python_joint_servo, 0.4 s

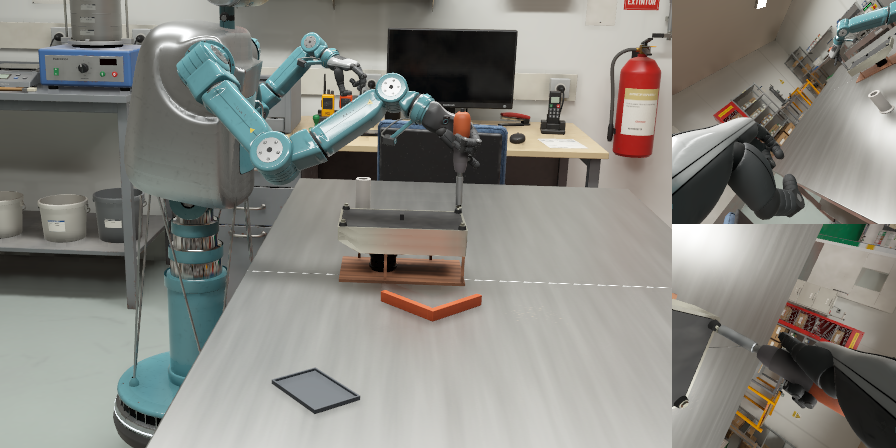R joints 53 35 -13 90 8 -67 -48, 679 -478 1003, 40 -81 -43, 87 49 -11, 0, tips 65 97 79, 21 31 72, 6 30 69. L joints 0 47 52 119 97 -85 -29, 400 420 1012, 35 -24 -90, -74 52 -43, 15, tips 17 -25 106, 17 -68 108, 7 -44 74. Torso joints 241. Base. Camera 518 -2195 1323, -6 96 -26, 100 7 2
right.servo_j([0.919, 0.616, -0.218, 1.571, 0.147, -1.172, -0.842])
right.gripper.move(0.000)
right.move_thumb(0.065, 0.097, 0.079)
right.move_index(0.021, 0.031, 0.072)
right.move_middle(0.006, 0.030, 0.069)
left.servo_j([0.008, 0.824, 0.914, 2.082, 1.688, -1.482, -0.499])
left.gripper.move(0.015)
left.move_thumb(0.017, -0.025, 0.106)
left.move_index(0.017, -0.068, 0.108)
left.move_middle(0.007, -0.044, 0.074)
torso.move(0.241)
base.move(0.000, 0.000, 0.000)

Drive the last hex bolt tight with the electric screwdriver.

right.servo_j([0.923, 0.613, -0.223, 1.572, 0.148, -1.184, -0.843])
right.move_thumb(0.064, 0.096, 0.080)
right.move_index(0.022, 0.032, 0.065)
right.move_middle(0.005, 0.035, 0.059)
left.servo_j([0.009, 0.825, 0.912, 2.082, 1.688, -1.481, -0.498])
left.gripper.move(0.016)
left.move_index(0.017, -0.067, 0.108)
